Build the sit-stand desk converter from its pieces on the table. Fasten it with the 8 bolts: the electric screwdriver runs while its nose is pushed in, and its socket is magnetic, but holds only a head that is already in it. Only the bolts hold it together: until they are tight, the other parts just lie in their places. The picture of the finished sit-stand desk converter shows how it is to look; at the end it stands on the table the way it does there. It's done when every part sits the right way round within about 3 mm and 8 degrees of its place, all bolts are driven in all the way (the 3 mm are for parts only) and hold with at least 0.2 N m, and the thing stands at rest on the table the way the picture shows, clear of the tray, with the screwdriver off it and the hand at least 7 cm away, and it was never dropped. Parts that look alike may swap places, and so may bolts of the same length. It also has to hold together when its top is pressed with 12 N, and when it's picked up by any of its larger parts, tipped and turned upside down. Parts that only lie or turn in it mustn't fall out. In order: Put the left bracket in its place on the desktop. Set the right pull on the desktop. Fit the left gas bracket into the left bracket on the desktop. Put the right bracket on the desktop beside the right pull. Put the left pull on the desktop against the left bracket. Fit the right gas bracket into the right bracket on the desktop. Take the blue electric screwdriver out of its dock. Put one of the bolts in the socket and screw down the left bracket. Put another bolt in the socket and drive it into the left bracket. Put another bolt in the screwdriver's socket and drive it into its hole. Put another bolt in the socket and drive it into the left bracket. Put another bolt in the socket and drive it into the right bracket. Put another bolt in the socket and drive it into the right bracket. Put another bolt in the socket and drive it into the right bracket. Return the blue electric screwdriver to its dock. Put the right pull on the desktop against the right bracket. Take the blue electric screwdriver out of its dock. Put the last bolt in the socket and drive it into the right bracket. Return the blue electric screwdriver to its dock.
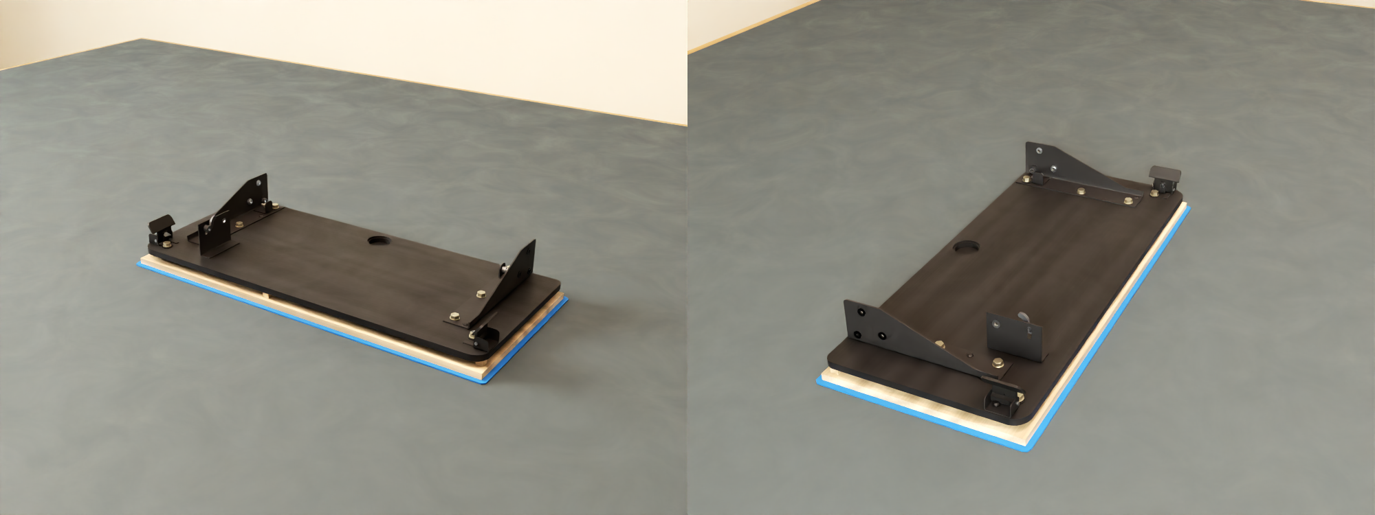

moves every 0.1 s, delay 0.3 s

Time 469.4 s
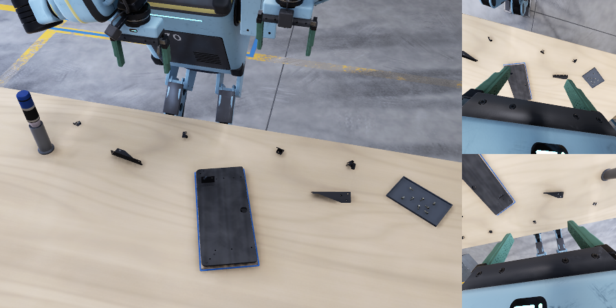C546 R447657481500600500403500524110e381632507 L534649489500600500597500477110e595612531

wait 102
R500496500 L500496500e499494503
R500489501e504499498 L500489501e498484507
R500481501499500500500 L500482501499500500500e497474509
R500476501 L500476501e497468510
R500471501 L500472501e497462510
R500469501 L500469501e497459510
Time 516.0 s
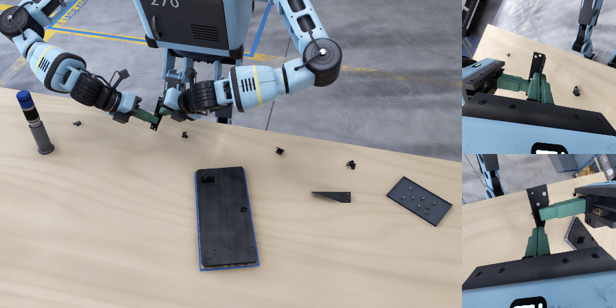C546 R446715496576563513561435454000e349664541 L450711502438564545575564513000e559658489

hold
R500500500500501500524
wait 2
R500501500500500500500 L500500500
hold
R499499500
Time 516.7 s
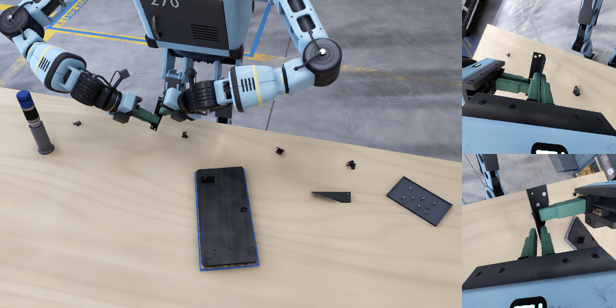C546 R447715496576564512561436454024e349664541 L450711502438564545575564513000e559658488

R498498500
R495496499
R493493499
R490488499
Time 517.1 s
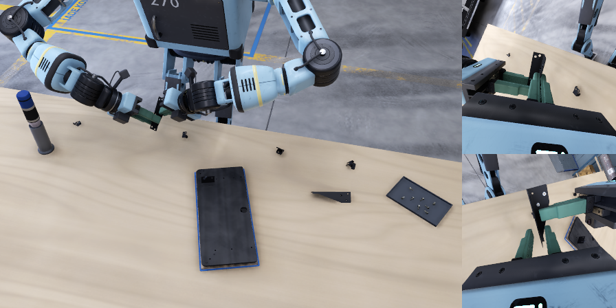C546 R446715496576564513561436454024e349664541 L450711502437564545575564514000e559658488

R486483499
R483479498
R482477498
R483477498
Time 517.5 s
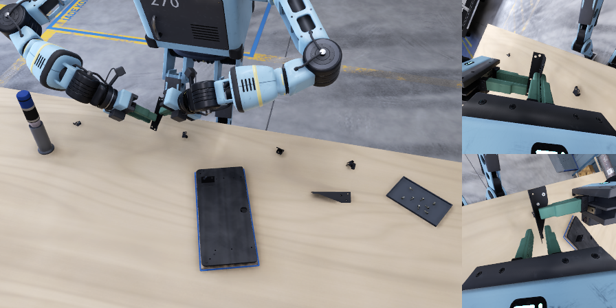C546 R443712496576564512561436454024e347662542 L450711502437564545575564514000e559658489

R486479498
R490484498
R493490498
R497494499
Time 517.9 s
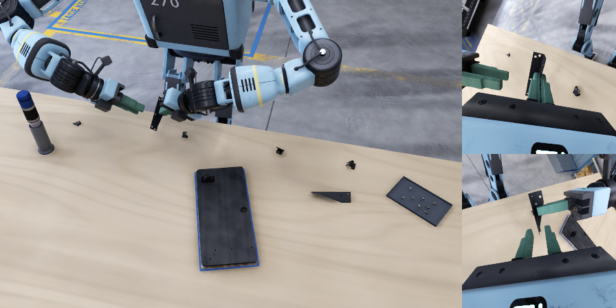C546 R436702495576564512561436454024e342657545 L450711502437564545575564514000e559658489

hold
hold
hold
hold
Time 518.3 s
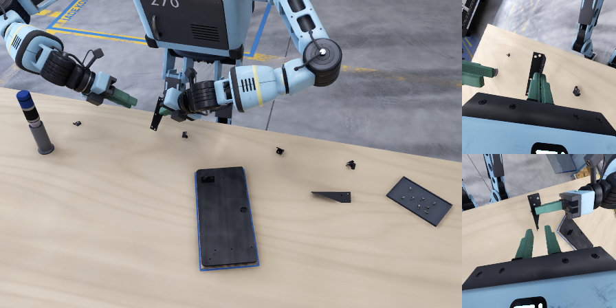C546 R432697494576564512561436454024e340655546 L450711502437564545575564514000e559658489

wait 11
B504504500
B511511500
B520518500
B527525500
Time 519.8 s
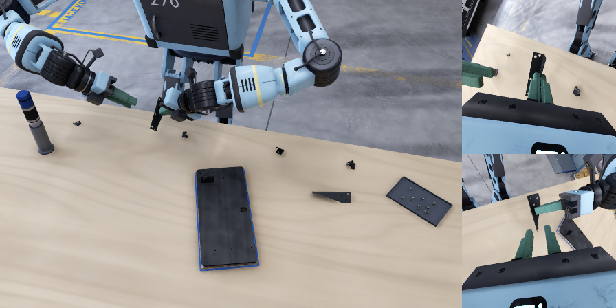C546 R433697494576564512561436454024e340655546 L450711502437564545575564514000e559658488

R501501497 B531529500
B531528500
B527525500
B520519500
